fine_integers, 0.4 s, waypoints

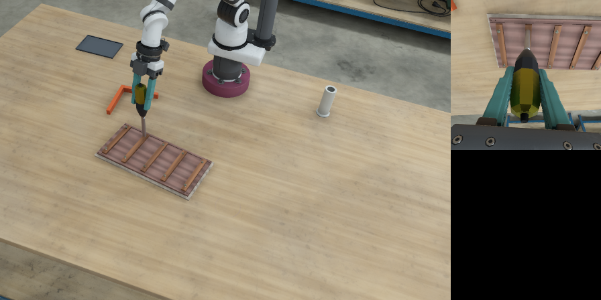R 377 -145 927, 30 -7 -95, 22 97 0, 33. Camera 1196 291 1781, -65 -14 -75, -31 95 9
37658,-14500,92675,3192,28149,-472,3326

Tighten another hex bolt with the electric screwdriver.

37558,-14488,92264,3202,28132,-481,2333
